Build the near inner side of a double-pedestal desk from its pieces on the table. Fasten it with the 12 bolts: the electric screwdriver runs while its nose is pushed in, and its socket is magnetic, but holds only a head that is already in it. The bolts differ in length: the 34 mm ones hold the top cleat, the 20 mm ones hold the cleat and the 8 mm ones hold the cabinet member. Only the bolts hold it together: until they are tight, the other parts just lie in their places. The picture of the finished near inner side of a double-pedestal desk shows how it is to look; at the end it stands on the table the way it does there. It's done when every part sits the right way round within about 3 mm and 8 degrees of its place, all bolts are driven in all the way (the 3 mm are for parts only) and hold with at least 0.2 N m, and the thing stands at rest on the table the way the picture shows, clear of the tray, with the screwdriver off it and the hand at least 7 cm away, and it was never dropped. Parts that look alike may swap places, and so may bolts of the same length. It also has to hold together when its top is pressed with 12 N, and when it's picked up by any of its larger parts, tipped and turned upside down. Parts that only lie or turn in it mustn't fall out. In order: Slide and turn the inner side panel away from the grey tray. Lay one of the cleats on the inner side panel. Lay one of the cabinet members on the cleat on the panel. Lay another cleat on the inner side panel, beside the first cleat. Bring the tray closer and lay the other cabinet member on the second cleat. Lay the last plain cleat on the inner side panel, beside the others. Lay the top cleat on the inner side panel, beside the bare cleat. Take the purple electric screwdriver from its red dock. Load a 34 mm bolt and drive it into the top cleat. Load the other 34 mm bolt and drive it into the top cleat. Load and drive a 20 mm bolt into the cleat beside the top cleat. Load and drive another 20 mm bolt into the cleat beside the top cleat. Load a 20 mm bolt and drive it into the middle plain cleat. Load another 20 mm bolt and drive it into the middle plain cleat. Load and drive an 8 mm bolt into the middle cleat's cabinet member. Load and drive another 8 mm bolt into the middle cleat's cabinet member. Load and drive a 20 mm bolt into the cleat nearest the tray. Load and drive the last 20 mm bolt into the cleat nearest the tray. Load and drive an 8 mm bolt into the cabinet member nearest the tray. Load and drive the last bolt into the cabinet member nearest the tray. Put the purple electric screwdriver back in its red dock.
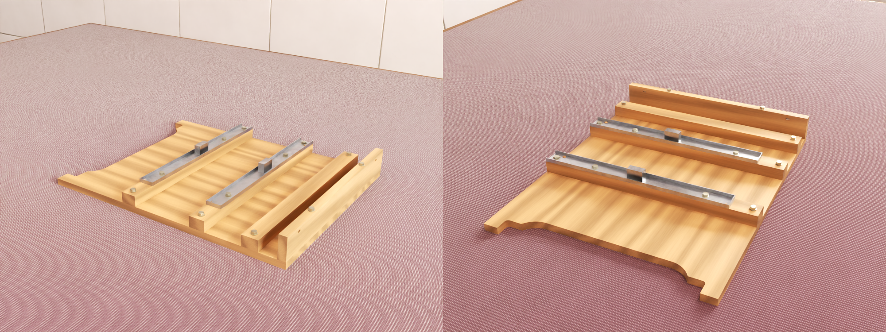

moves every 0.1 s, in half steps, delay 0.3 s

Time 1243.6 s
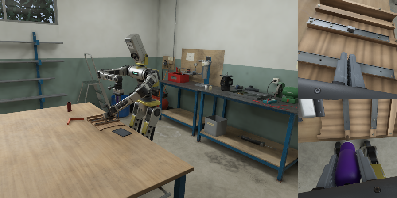C515 R432634721499600499429499570033e385577776 L405669704454562564581500558003e487592658

hold
hold
hold
hold
hold
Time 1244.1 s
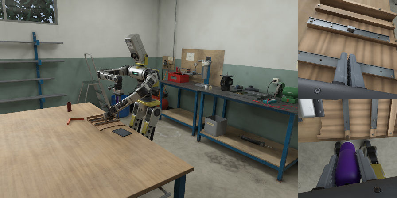C515 R432634721499600500429499570033e385577776 L405669704455562564581500558003e487592658

hold
hold
hold
R500500500
R500504500
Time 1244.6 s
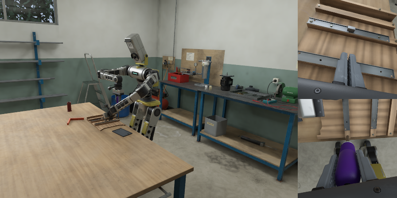C515 R432634721499600499429499570033e385577776 L405669704454562564581500558003e487592658

R500510500
R500516500
R500514500
R500512502
hold
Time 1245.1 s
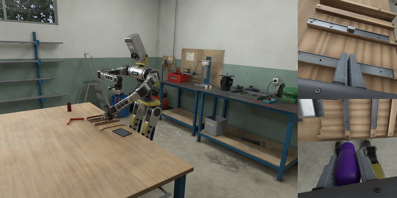C515 R432635721499600500429499570033e386577776 L405669704454562564581500558003e487592658

hold
R498512502
R498514502
hold
hold
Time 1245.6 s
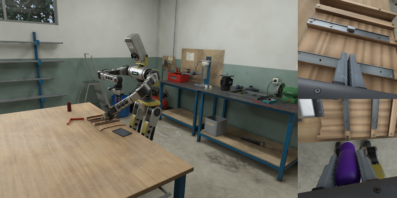C515 R432635721499600499429500570033e386578776 L405669704454562564581500558003e487592658

hold
R500512502
hold
hold
hold
